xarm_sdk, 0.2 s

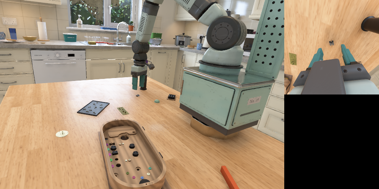R 141 -432 64, 0 0 -100, -87 -48 0, 62. Camera 606 414 370, -47 -81 -35, -87 48 7
arm.set_servo_cartesian([140.5, -432.2, 63.5, 179.9, 0.1, -61.0])
arm.set_gripper_position(560)

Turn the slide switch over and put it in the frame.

arm.set_servo_cartesian([140.5, -432.2, 58.5, 179.9, 0.1, -61.0])
arm.set_gripper_position(523)
